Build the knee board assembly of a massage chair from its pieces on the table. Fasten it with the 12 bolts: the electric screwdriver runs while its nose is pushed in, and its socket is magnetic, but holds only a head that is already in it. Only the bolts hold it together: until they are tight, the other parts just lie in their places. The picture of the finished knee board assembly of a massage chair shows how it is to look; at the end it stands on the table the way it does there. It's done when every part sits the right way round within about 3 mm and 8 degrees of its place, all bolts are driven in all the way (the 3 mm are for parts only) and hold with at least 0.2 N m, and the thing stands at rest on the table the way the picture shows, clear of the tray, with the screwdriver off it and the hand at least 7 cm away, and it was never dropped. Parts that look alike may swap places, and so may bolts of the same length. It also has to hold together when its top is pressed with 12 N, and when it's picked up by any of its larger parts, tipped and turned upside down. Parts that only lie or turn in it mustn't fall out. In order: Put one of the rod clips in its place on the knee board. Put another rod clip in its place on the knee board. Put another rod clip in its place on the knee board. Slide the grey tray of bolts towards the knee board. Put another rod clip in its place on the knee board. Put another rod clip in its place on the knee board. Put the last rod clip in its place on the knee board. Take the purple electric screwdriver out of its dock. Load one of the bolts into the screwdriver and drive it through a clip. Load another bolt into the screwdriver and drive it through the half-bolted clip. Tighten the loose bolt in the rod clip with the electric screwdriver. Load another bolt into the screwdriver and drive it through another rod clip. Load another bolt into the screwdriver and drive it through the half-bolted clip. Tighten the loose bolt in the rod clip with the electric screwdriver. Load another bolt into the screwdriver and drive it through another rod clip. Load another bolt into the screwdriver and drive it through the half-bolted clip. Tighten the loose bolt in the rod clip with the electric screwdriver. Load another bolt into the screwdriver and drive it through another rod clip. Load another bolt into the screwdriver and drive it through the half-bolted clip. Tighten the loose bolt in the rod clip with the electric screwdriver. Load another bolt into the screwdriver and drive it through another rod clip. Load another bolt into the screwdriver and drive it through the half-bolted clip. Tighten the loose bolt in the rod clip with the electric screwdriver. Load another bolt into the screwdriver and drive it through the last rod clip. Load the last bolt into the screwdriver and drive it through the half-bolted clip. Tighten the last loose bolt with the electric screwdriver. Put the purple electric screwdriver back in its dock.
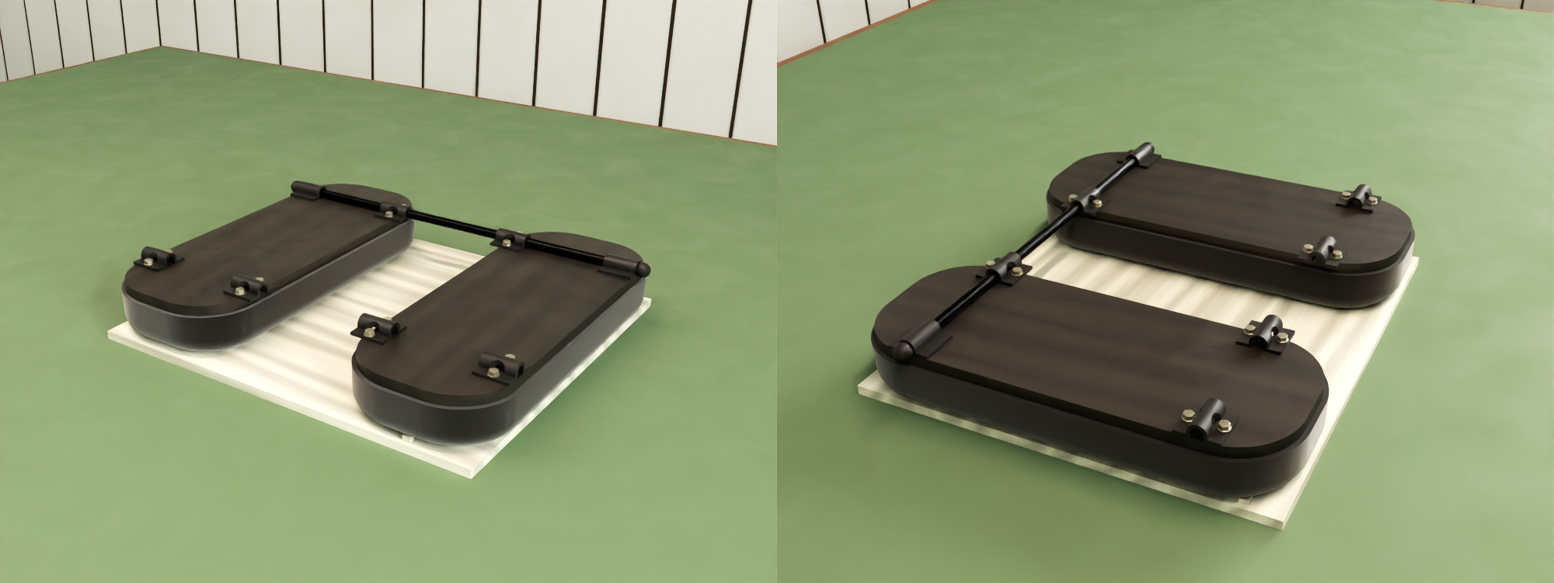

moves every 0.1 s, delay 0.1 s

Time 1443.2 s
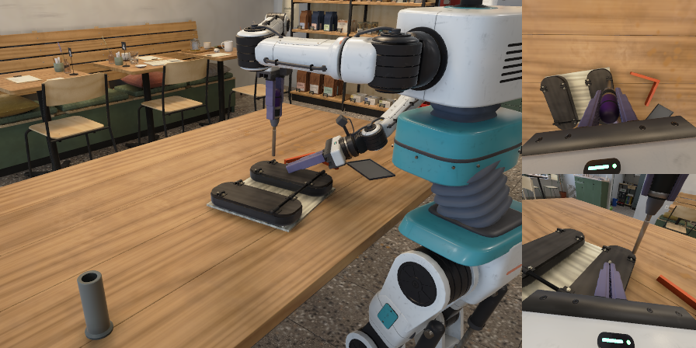C524 R519628551412544517519499598002e631564581 L508593569498600501554500584032e496532495

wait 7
L501496498500499500500
L502491495500498500500
L507488487500495499500
L513488478499492499500
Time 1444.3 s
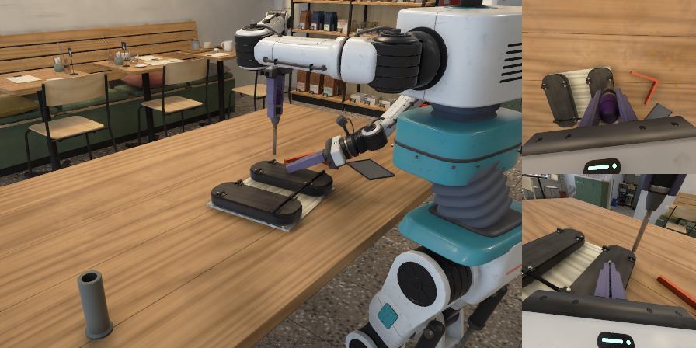C524 R519628551412544517518499598002e631564581 L510590566499600501550500586032e494531493

L516490473499490500500
L518493473500490500500
L516497475500491499500e491498485
L512500478499493499500
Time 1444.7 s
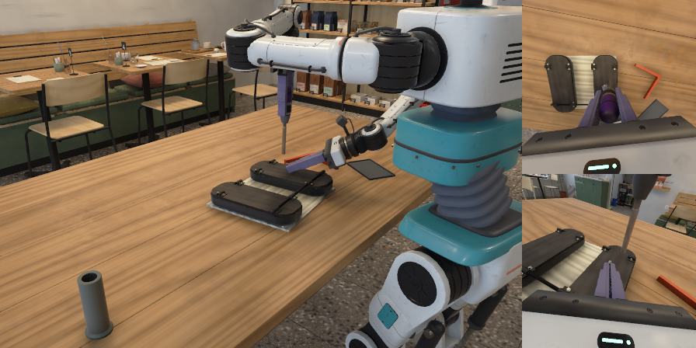C524 R519628551412544517519499598002e631564581 L517587555498600502537499593032e490531486

L508504485499495499500
L505507492
L502506497
hold
